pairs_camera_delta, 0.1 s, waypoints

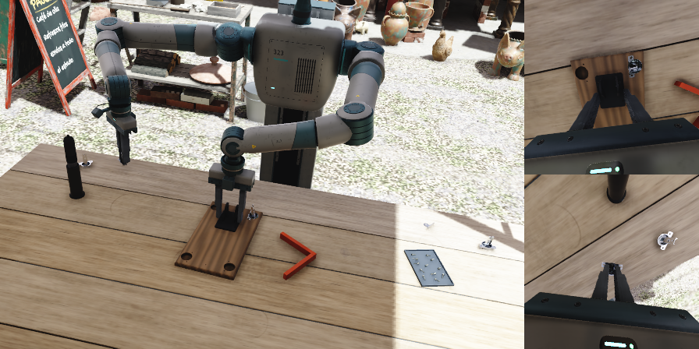R -469 -58 1688, -8 84 54, -64 -46 62, 13. L -100 125 1520, -9 84 54, 97 20 -15, 57. Base. Camera 982, 8 -84 -54

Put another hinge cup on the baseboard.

R: position x=+48 y=-7 z=-68 rotation rx=+0.0 ry=+6.1 rz=+3.9 grip=-13 | L: position x=+13 y=-31 z=-20 grip=+1 | base forward=-1 left=+0 turn_left=+0.0
